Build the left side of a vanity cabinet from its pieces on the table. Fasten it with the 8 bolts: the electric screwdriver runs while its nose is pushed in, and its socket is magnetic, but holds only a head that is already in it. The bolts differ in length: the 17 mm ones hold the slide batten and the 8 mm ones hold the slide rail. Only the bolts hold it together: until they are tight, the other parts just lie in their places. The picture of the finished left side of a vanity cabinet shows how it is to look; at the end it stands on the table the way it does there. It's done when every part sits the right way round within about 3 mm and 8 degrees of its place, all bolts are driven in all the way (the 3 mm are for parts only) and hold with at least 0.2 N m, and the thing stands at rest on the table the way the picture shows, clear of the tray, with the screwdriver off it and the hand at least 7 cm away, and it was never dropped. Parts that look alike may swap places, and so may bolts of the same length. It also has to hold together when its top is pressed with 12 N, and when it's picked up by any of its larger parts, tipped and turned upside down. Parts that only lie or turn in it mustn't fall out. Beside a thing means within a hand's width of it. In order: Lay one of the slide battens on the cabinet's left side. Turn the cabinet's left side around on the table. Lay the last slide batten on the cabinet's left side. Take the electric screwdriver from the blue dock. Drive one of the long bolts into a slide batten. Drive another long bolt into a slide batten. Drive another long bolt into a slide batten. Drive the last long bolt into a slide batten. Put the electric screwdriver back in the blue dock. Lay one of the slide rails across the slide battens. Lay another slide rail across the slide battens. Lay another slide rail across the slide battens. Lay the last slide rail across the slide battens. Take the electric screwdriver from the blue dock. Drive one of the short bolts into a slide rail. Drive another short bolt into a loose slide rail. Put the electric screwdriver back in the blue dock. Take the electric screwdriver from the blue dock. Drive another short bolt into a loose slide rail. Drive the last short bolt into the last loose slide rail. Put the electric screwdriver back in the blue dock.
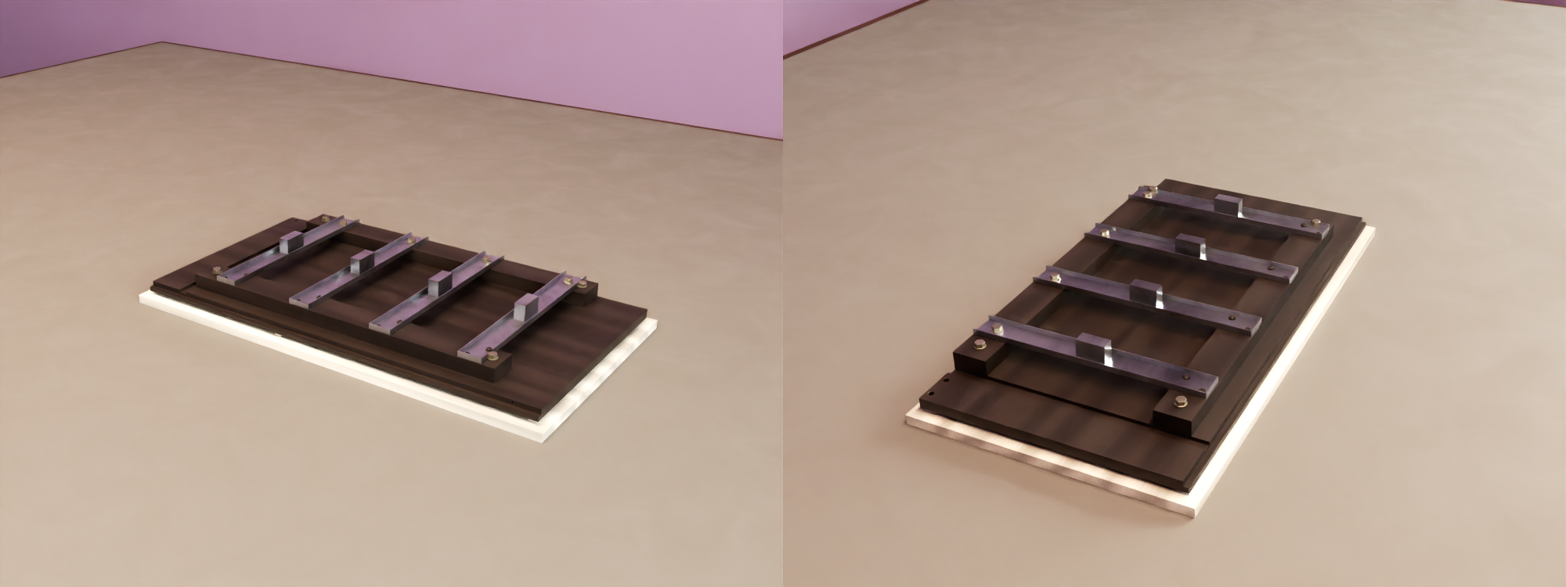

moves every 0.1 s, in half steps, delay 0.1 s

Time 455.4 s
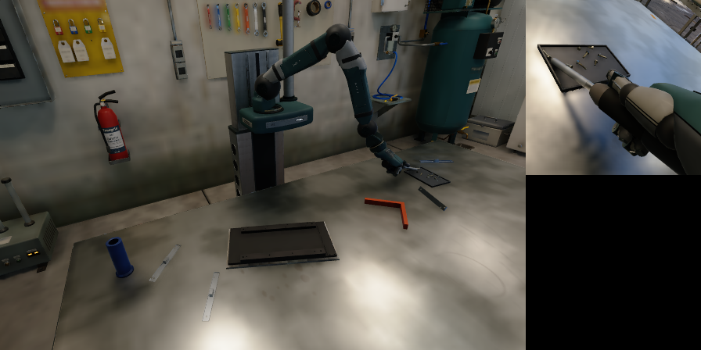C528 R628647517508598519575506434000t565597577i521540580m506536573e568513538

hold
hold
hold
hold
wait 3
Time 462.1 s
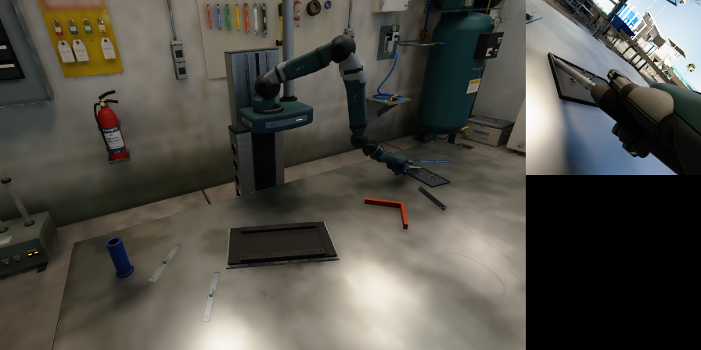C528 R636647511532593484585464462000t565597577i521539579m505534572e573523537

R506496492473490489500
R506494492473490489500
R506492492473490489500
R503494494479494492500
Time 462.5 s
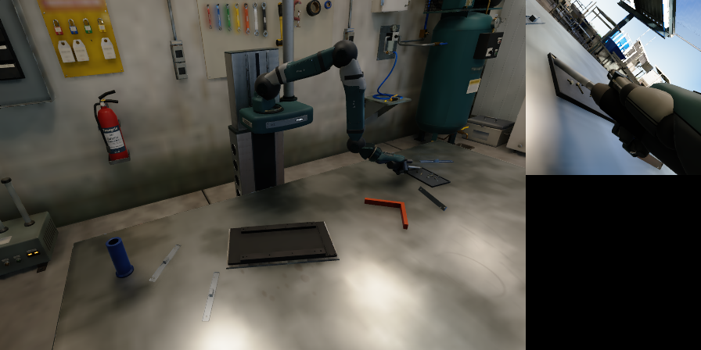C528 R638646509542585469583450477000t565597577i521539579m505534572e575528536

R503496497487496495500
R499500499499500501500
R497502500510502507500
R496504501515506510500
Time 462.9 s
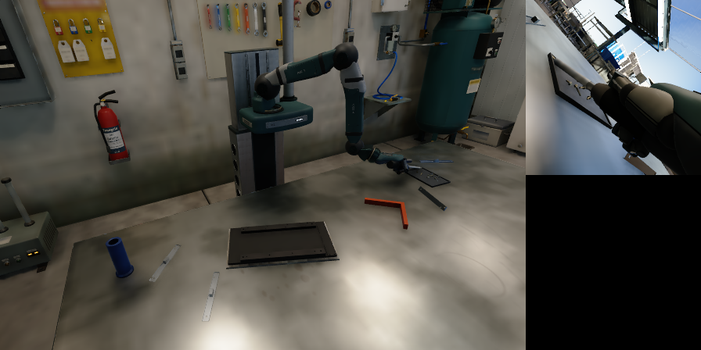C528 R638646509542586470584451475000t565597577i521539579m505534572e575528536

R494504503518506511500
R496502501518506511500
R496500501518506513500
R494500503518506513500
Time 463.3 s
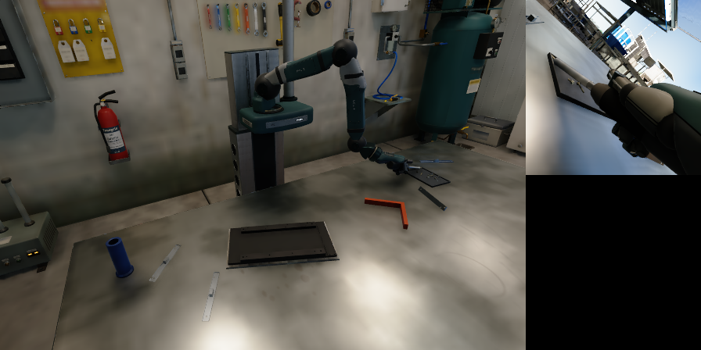C528 R637647511534592480585461465000t565597577i521539579m505534572e574524536

R494500505517506512500
R494502505517508512500
R494502505518508513500
R496502507517508512500
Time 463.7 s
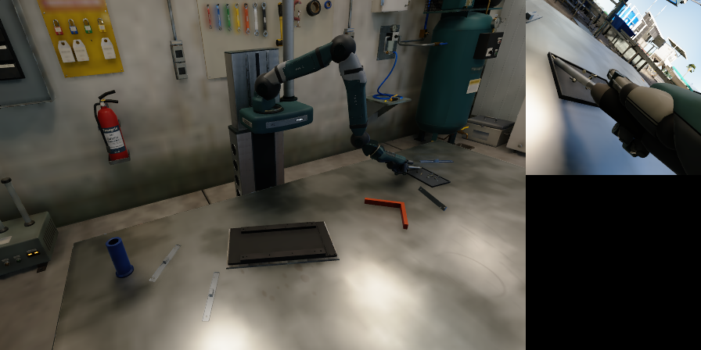C528 R636648512527596490586471457000t565597577i521539579m505534572e572521537

R496500507515508513500
R494500505515508513500i500499492
R494498505515508513500
R494498505515508513500
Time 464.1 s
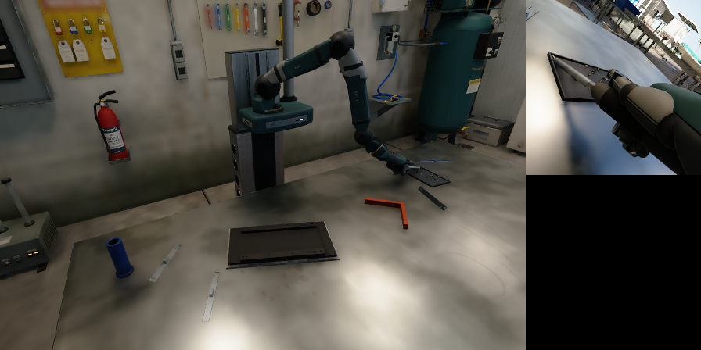C528 R634648514519598501584485448000t565597577i521539578m505534572e571518538

R496498507515508513500
R491498503510506510500
R487498495503504506500
R483498491500502503500
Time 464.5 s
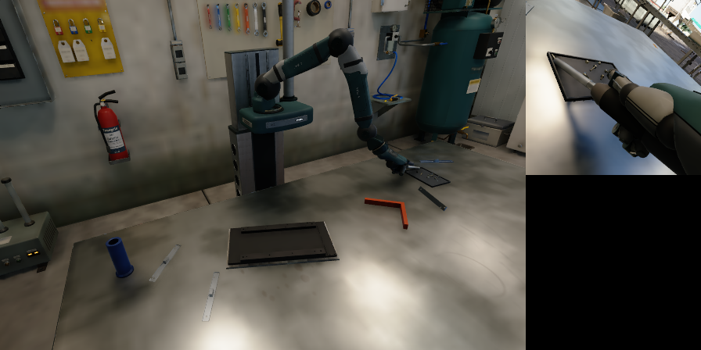C528 R632648515514599507582492444000t566597577i521539578m505534572e570516538

R482498492
R479500489493498498500
R478502485485494492500
R483502488485494492500
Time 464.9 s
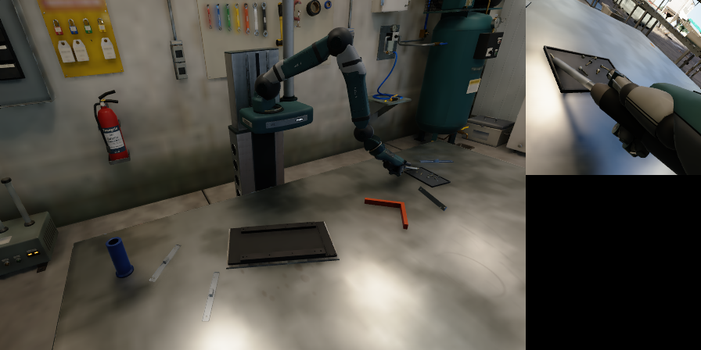C528 R629648513518598501583486446000t566597577i521539578m505534572e569516537

hold
R497502497
hold
hold
hold
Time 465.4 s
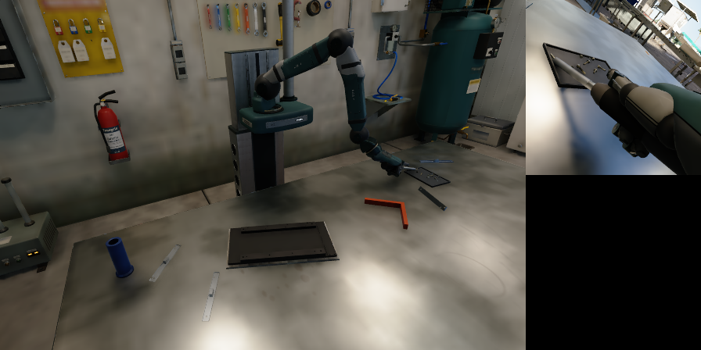C528 R629648513519598500583484446000t566597577i521539578m505534572e569517536

hold
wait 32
R499494493496496504500
R503478486487488507500
R512460481477478511500
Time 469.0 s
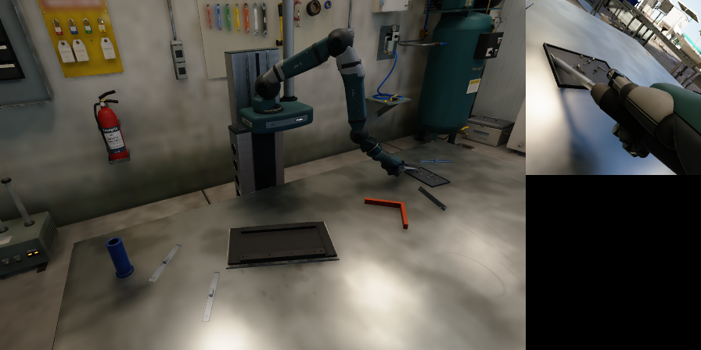C528 R629646512518598497585483450000t566597577i521539578m505534572e569516536

R525440474468466516500
R536426474461460517500
R543416476458456517500
R546416482457454518500i500499492
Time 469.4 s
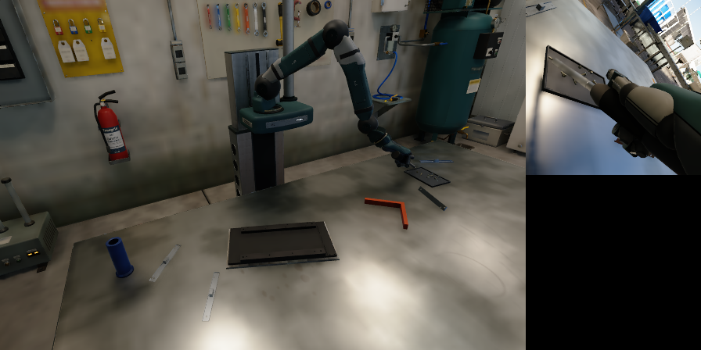C528 R636630505509595471598486484000t566596577i521538578m505534572e564507539

R550418486458454520500
R543426482461460517500
R521440455468472513500
R497458429476486509500
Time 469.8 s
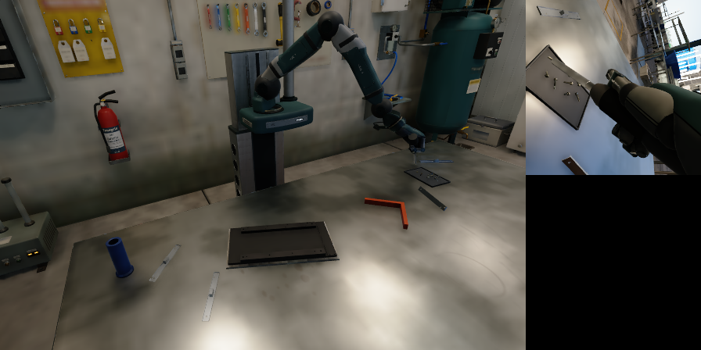C528 R643617498508587452599496510000t566596577i521538578m505534572e560502541

R476472418484498507500i500500492
R463480417488504505500
R453484415491508505500
R448486415491508505500
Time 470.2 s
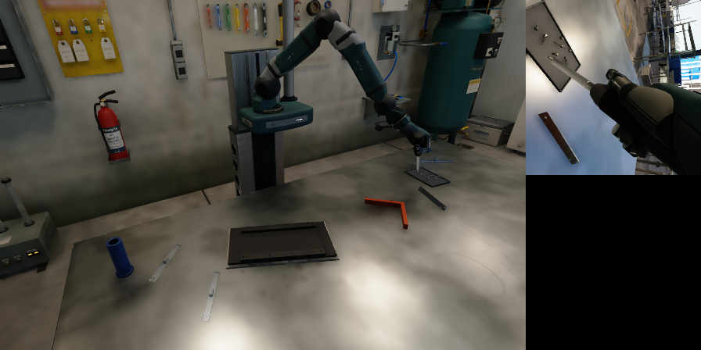C528 R634612478503582443600502509000t566596577i521538578m505534572e556501536

R448486417491508505500
R449484419491506505500
R448482420491506505500
R445482420491506505500
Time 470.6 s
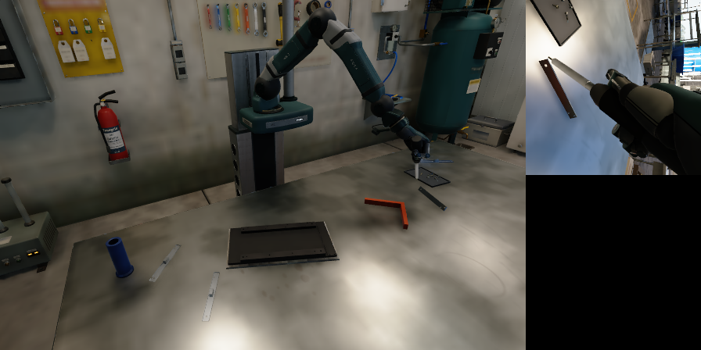C528 R623609462497578437600507504000t566596577i521538578m505534572e551500530

R440482424493506507500
R436482428493506507500
R433484431493506507500
R432486432493506507500
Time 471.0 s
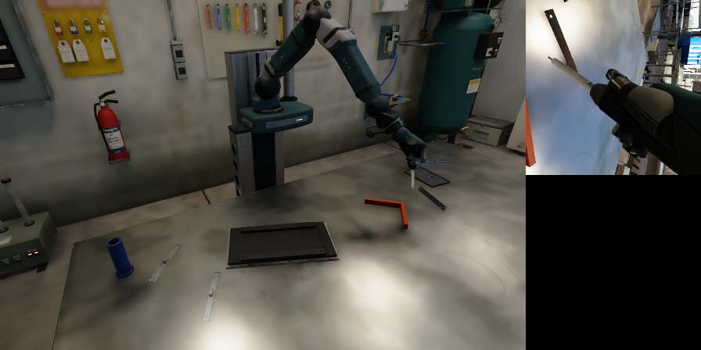C528 R612606449491574433599512499000t566596577i521538578m505534572e545499525

R433488434494506508500
R431490438494506508500
R424486442494506508500
R420482446494506508500
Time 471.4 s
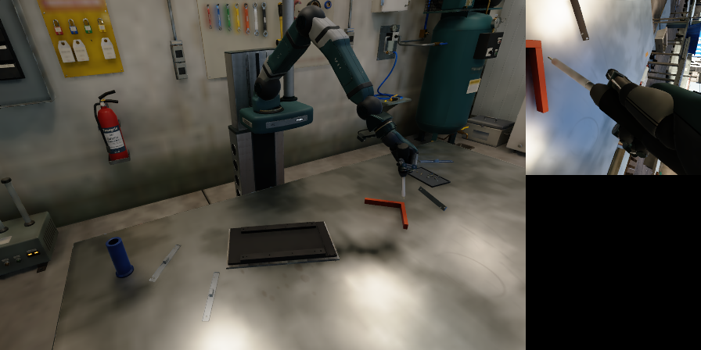C528 R597604436483570430598518494000t566596577i521538578m505534572e539498521

R420482446494506508500
R421486448494506508500
R420486449494506508500
R415486453494506508500
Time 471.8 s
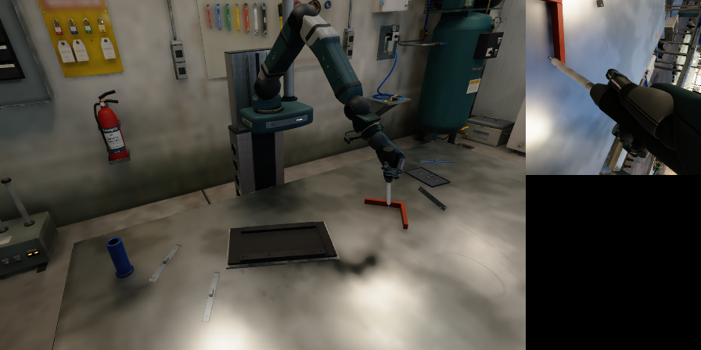C528 R581601425476565428597524489000t566596577i521538578m505534572e533497518

R413488453494506508500
R413490453495506510500
R412492456495506510500
R409492461495506510500
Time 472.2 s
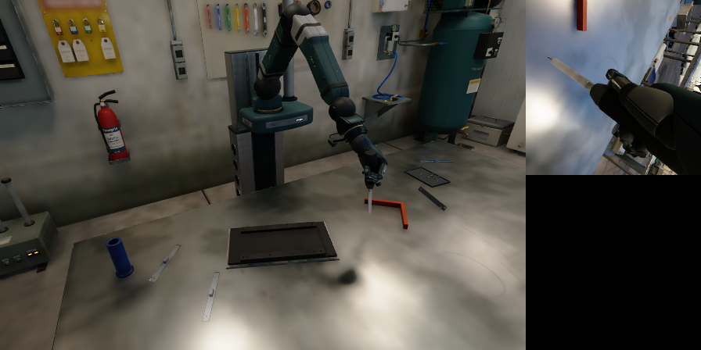C528 R562599415468560426594530483000t566596577i521538578m505534572e526496515

R408494468495506510500
R406494473497506511500
R406494475497506511500
R406492478497508511500
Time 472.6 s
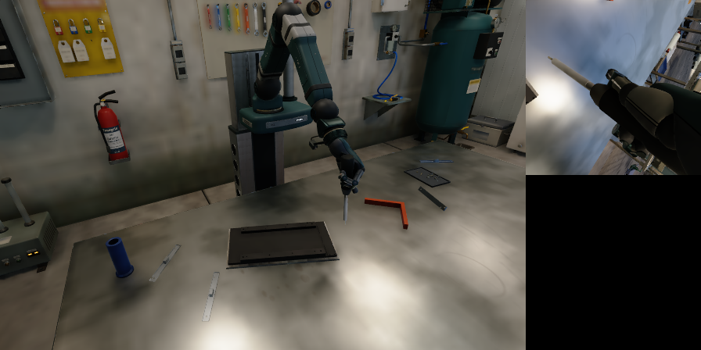C528 R541597409459553426590537477000t566596577i521538578m505534572e519495514

R410492483498508510500
R423498487498506510500
R451516494
R476528498
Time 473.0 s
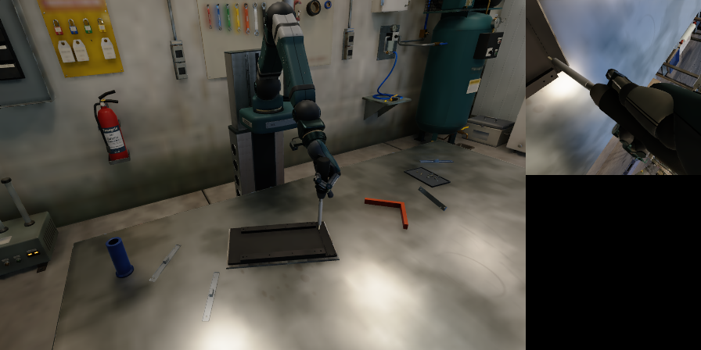C528 R527599407454550427587542474000t566596577i521538578m505534572e514495512

R492522500
hold
hold
hold
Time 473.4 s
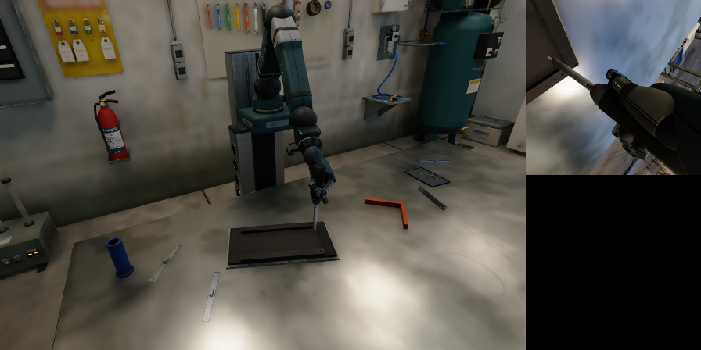C528 R526601406453550427587542473000t566596577i521538578m505534572e514497511

hold
hold
hold
hold
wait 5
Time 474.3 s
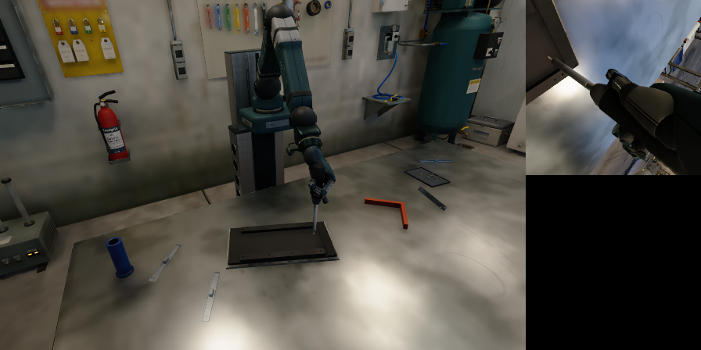C528 R526601406453550427587542473000t566596577i521538578m505534572e514497511

hold
hold
hold
hold
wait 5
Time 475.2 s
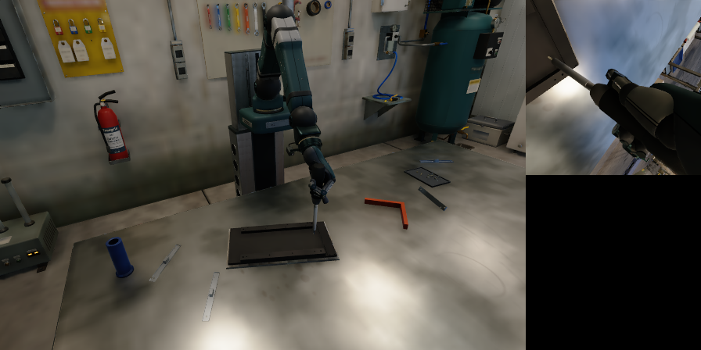C528 R526601406453550427587542473000t566596577i521538578m505534572e514497511

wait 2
R503498497
R504502480501502499500
R504506461500502497500
R503508445500502497500
R505506441500502497500
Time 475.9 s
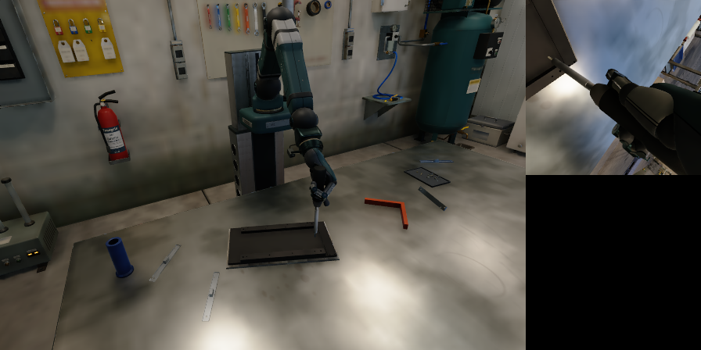C528 R527602399453550428587541472000t566596577i521538578m505534572e514501507

R506508456500502497500
R505510476
R504508493
R504504502
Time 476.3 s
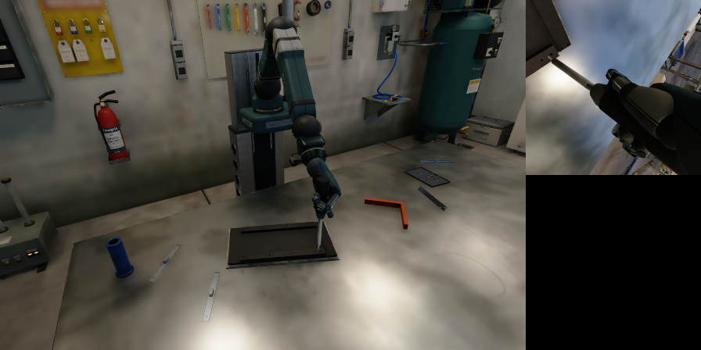C528 R527604393452551428587541471000t566596577i521538578m505534572e515506503

R506502503
hold
R501502501
R500502503
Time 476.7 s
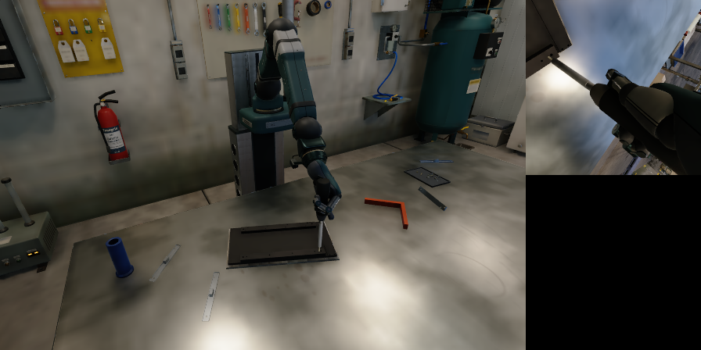C528 R527605393452551428587541471000t566596577i521538578m505534572e515506502

hold
hold
hold
hold
